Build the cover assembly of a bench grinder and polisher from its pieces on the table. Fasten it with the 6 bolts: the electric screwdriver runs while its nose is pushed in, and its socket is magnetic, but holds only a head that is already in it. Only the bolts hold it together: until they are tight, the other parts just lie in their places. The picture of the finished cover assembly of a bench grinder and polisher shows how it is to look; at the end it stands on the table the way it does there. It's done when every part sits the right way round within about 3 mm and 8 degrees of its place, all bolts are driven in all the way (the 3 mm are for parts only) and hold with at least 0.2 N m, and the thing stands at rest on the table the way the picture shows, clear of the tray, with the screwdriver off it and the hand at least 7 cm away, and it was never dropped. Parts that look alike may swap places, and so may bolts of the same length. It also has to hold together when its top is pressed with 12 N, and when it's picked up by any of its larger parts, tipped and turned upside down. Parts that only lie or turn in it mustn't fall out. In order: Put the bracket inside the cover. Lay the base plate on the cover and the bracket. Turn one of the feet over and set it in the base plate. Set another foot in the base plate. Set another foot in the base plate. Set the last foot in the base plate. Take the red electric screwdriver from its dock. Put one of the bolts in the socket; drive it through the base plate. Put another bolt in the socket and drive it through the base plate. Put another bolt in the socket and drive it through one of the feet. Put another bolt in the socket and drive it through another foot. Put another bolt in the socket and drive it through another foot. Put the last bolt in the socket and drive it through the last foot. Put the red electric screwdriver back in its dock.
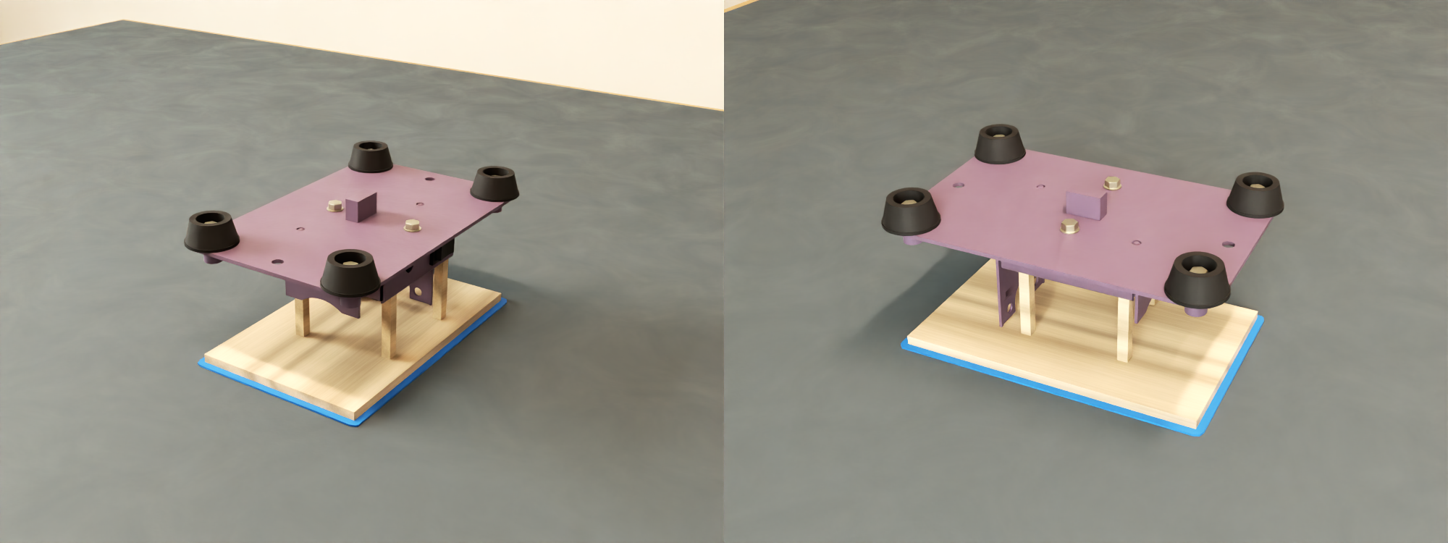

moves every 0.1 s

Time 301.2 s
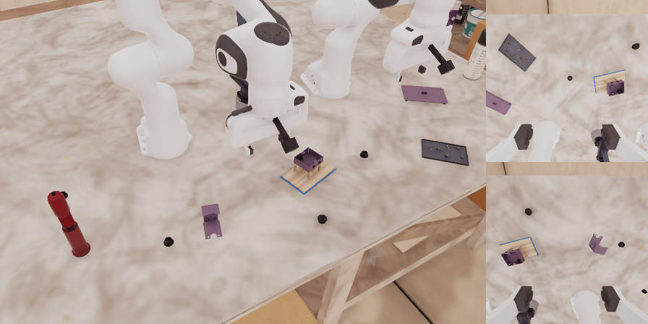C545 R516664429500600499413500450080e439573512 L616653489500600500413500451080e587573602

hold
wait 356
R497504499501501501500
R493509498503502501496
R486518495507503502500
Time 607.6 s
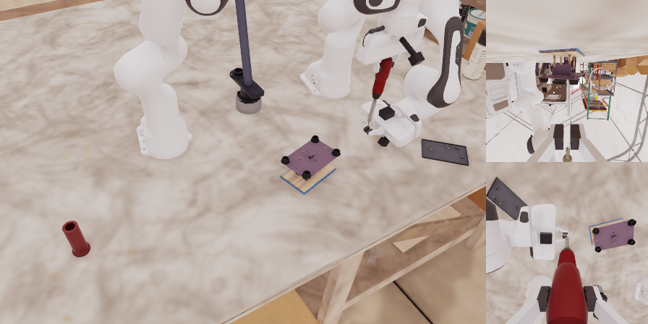C545 R601654500500600499413500451037e481589497 L601711500411518459542500409007e626591562

hold
Re501497515
hold
hold
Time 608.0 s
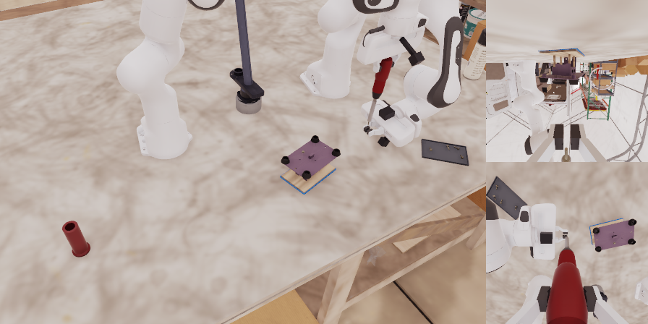C545 R601654500500600499413500451037e481588500 L601711500411518459542500409007e626591562

hold
hold
hold
hold
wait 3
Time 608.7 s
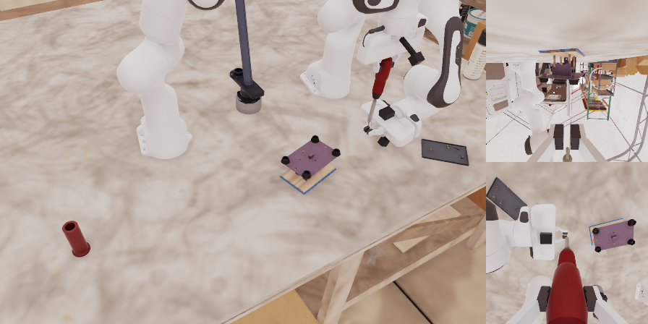C545 R601654500500600499413500451037e481588500 L601711500411518459542500409007e626591562

hold
hold
hold
hold
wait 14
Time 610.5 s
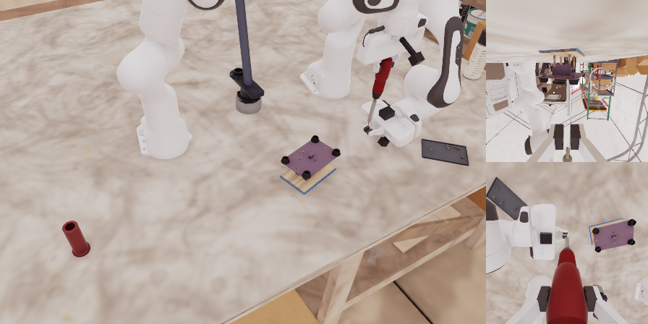C545 R601654500500600499413500451037e481588500 L601711500411518459542500409007e626591562

hold
hold
hold
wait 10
R497499499 L503500501
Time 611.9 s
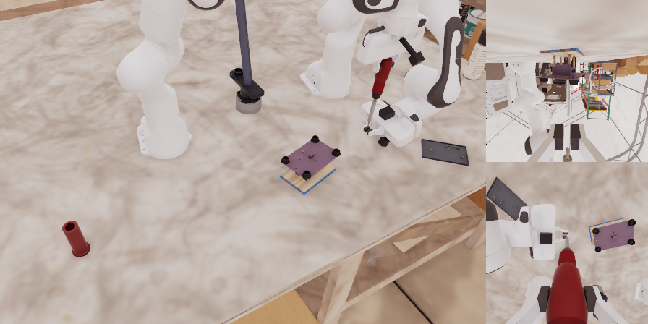C545 R601654500500600499413500451037e481588500 L601711500411518459542500409007e626591562

R493498497 L506501502
R486496492 L511501505
R478496487 L514502507499500499500
R470496482 L517503506497502494500
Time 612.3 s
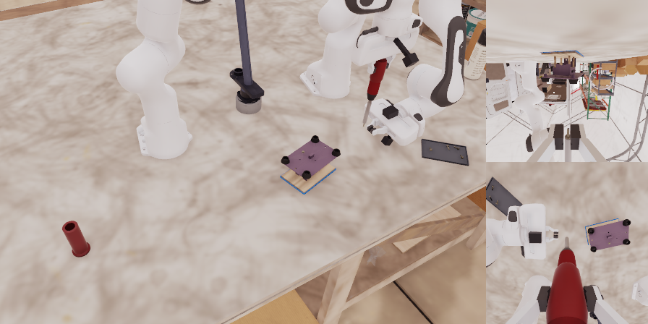C545 R595653497501600499413500451037e476584501 L605712502411519458542499409007e628591563

R464497480 L518503505494504490505
R461499477 L518502503492505487500
R461502477 L516503503491505485500
R461507479 L514503502491505484500
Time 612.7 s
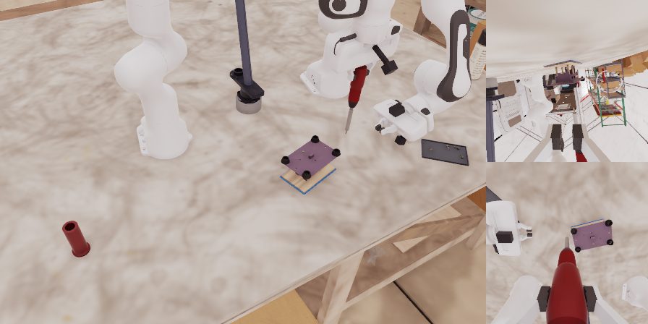C545 R578653487501600499413501451037e462578504 L612713504413531462534481408012e626589565

R461512480 L513504502491506485500
R461516480 L513504502491506485500
R463518480 L514504501492506485500
R473517486 L514504501492507485503
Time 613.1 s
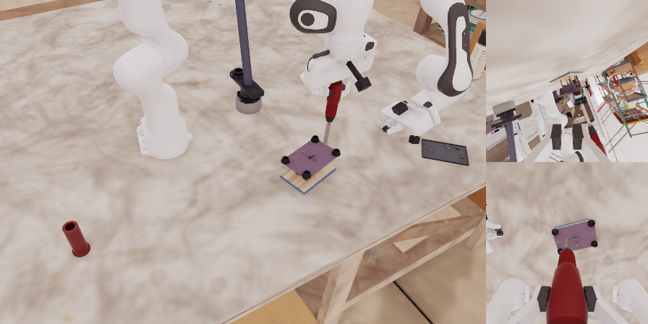C545 R562660478501600499413501450037e451574509 L618715505418545464519463409012e623587567

R485515492 L514504501492508485500
R495510498 L514504502493508486496
R499506499 L514503501493508486500
L514503501493508486500
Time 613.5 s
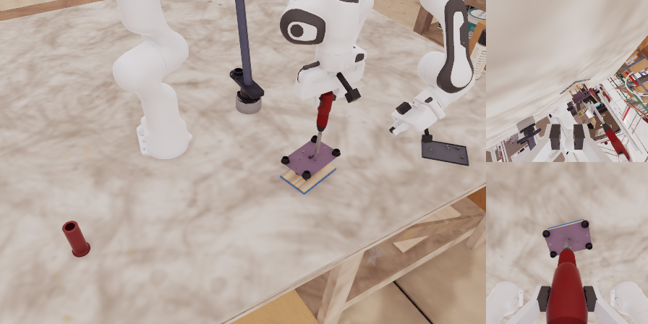C545 R558665476500600499413500451037e450574509 L625716505425558468498450413011e621585569

R500501500 L513504500493509486500
L513504501494510486500
L514504501494510486500
L514504501494510486500
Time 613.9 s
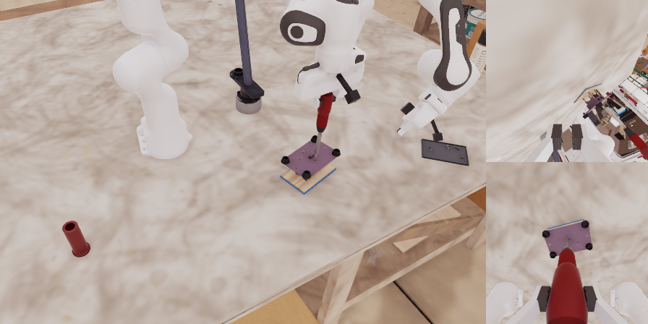C545 R558666476500600499413500451037e450574509 L631718506434570472475444421011e619584569

L514504502495511486500
L515504501495512487500
L515503501495512487500
L514503501496512487500
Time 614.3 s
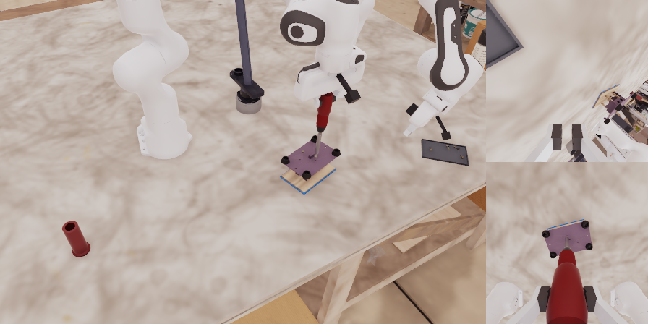C545 R558666476500600499413500451037e450574509 L637720506445580477450446432011e618583569

L514503500496512487500
L515504500497512487500
L515504501497513488500
L514504502498514488500
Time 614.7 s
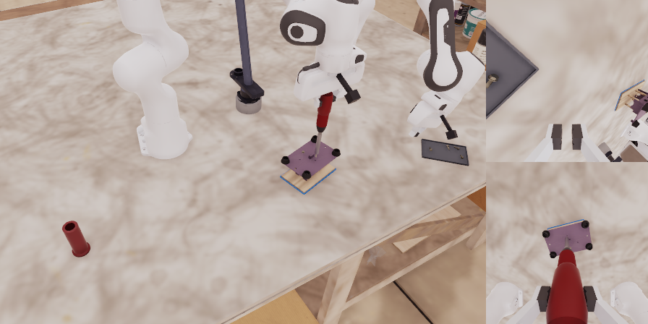C545 R558666476500600499413500451037e450574509 L644721507457588482429454447011e617583569

L514504502498514488500
L514504501499514488500
L514504502499514489500
L514503502499514489500
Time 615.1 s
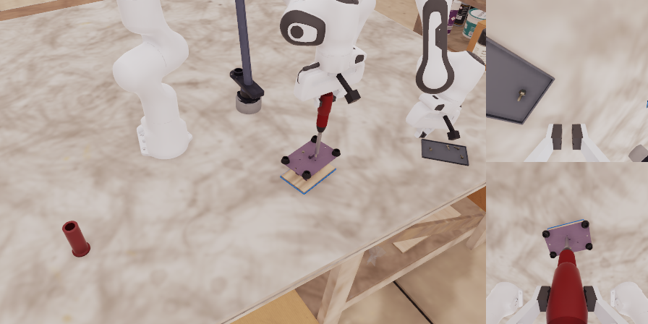C545 R558666476500600499413500451037e450574509 L650723508469594488412467466011e617584568

L514503502500514489500
L514503502501514489500
L514503502501514490500
L514503502501515490500
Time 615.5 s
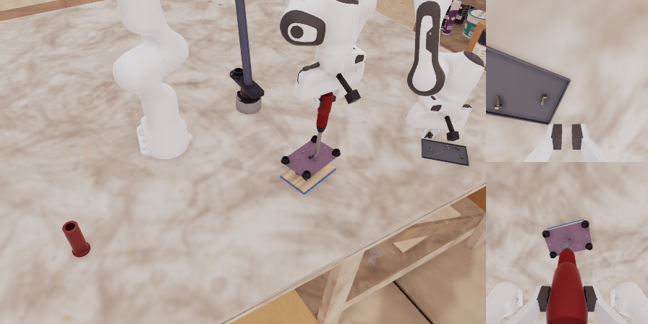C545 R558666476500600499413500451037e450574509 L656724509483598494403482486011e617585567

L514503501502515490500
L514503501502513490500
L512502501501512491500
L508502501501509494500
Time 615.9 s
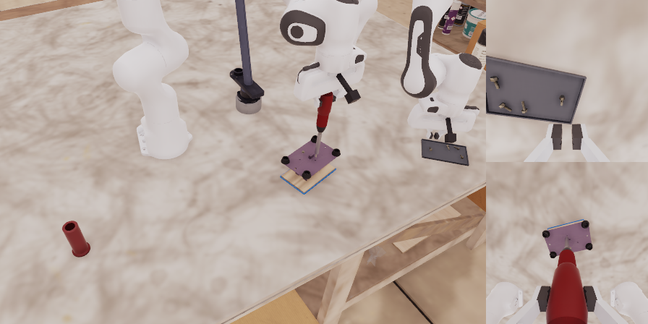C545 R558666476500600499413500451037e450574509 L662725509497600499400497507011e617586564

L505502501500505497500
L502501500500502498500
hold
hold
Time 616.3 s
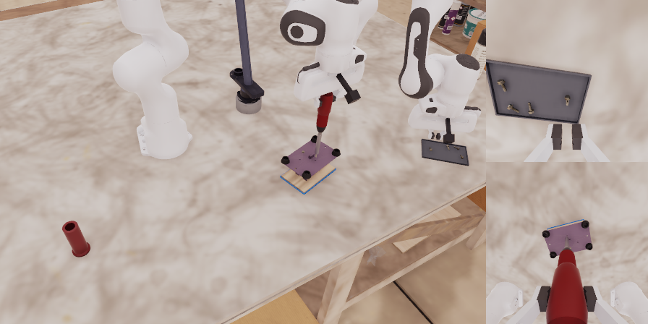C545 R558666476500600499413500451037e450574509 L663726509500600500401500512011e617586564

hold
hold
hold
hold
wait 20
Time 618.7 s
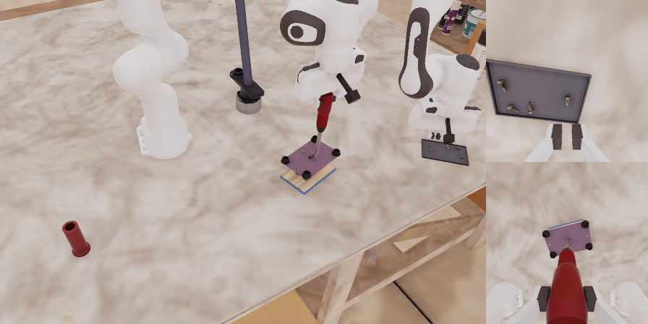C545 R558666476500600499413500451037e450574509 L663726509500600500401500512011e617586564

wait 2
R500501500
R500504500
R500507500
R500507500
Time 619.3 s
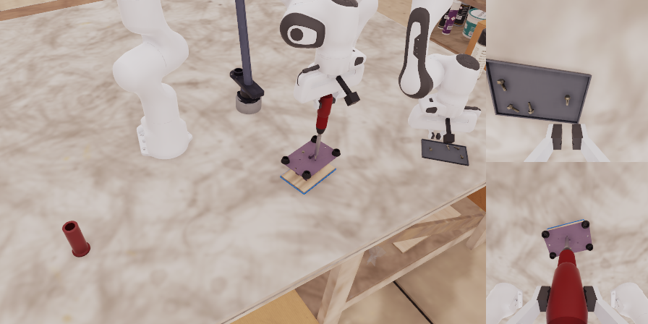C545 R558668476500600499413500451037e451574508 L663726509500600500401500512011e617586564

R500505500
R500504500
R500504500
R500503500
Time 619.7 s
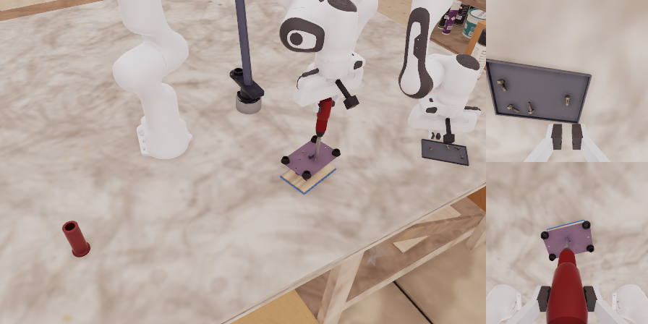C545 R558671476500600499413500451037e452575508 L663726509500600500401500512011e617586564

R500501500
R500500500
hold
hold
hold
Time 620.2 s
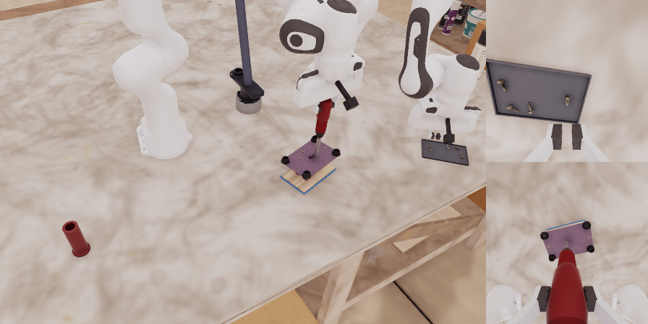C545 R558671476500600499413500451037e452575508 L663726509500600500401500512011e617586564

hold
R500500500
R500502500
R500504500
